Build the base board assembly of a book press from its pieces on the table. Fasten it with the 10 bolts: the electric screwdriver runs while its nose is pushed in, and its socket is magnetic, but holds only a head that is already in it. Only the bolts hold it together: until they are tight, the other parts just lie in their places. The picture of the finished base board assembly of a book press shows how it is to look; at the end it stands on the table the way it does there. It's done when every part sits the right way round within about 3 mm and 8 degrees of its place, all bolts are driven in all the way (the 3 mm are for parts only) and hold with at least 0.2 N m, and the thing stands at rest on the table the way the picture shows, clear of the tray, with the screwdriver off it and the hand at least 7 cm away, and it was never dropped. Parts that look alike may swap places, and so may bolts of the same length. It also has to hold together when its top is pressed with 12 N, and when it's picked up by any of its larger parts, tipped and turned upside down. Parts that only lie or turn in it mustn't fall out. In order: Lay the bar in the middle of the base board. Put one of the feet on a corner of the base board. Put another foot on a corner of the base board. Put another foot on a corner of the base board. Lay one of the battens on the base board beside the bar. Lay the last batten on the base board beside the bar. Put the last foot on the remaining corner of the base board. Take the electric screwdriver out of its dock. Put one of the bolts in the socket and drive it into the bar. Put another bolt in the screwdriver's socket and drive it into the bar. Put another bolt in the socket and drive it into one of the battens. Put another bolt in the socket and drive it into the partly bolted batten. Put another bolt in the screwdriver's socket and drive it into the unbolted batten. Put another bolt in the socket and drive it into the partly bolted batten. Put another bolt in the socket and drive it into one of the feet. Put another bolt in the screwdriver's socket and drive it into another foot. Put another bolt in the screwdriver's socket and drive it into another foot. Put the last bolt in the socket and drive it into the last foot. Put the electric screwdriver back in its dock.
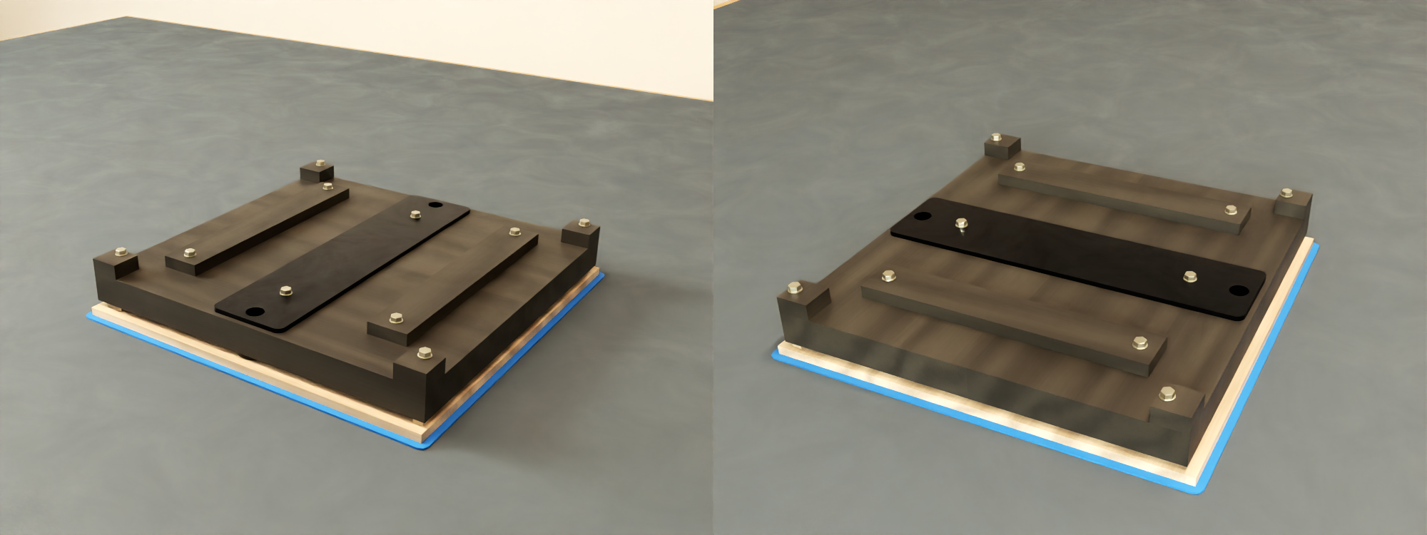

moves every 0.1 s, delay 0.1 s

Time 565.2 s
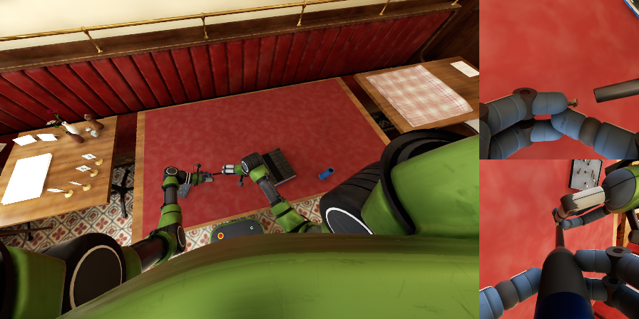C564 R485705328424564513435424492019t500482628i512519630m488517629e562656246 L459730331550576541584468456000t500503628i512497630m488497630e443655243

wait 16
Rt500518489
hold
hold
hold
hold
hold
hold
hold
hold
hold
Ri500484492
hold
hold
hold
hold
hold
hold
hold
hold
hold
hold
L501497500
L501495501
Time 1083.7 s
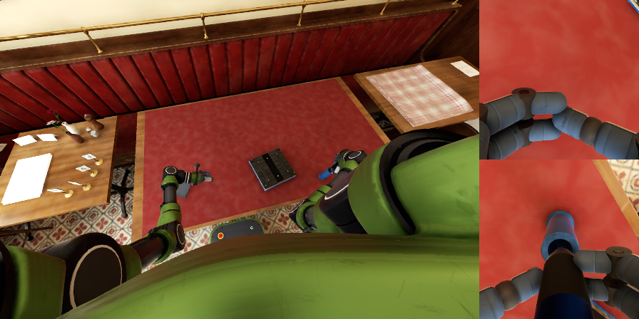C564 R636711339501600500473500404019t500482627i512519630m488517629e566655265 L457730332550577541584469455000t500504629i512497630m488496631e442655244

R499510499
R499508499
R499506499
hold
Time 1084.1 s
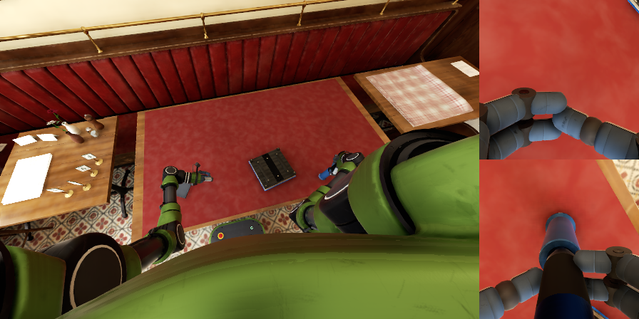C564 R636715339502600500472501404019t500482627i512519630m488517629e566655265 L457730332550577541584469455000t500504629i512497630m488496631e442655245

hold
R499500498t500512493i500490496m500491496
Rt500504498i500496499m500497499
Rt500499500i500501500m500501500
Rt500498500i500502500m500502500
Rt500497500i500504500m500504500
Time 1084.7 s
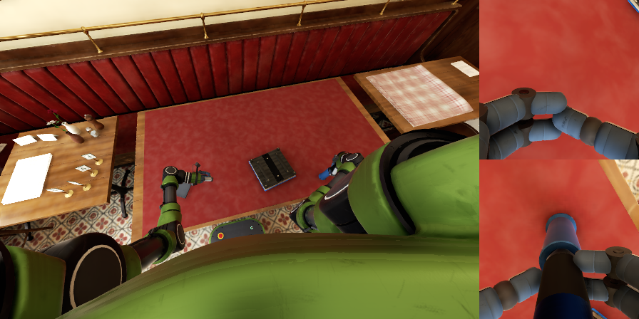C564 R637716340502600500473501404021t500481628i512519630m488518629e566655265 L457730332550577541584469455000t500504629i512497630m488496631e442655244

Rt500496500i500505500m500505500
Rt500487502i500513502m500515502
Rt500484506i500514505m500518505
Rt500488505i500510504m500512504
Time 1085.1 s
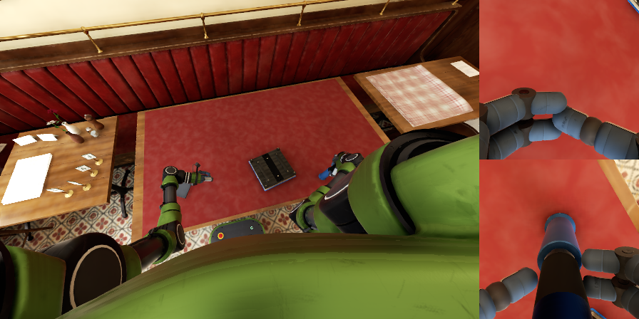C564 R636716339502600500473501404038t500472629i512528631m488527631e566655265 L457730332550576541584469455000t500504629i512497630m488496631e442655245

Rm500505503
Rt500499501i500501501
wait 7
R500494499
R500483499
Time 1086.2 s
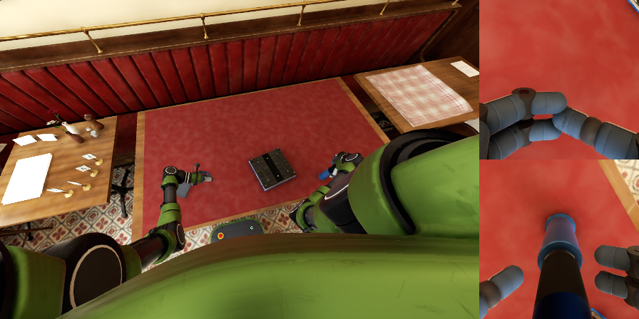C564 R636716339502600500473501404054t500464633i512535635m488535635e566655265 L457730332550577541584469455000t500504629i512497630m488496631e442655245

R499471499
R499460499
R499453499
R500448499
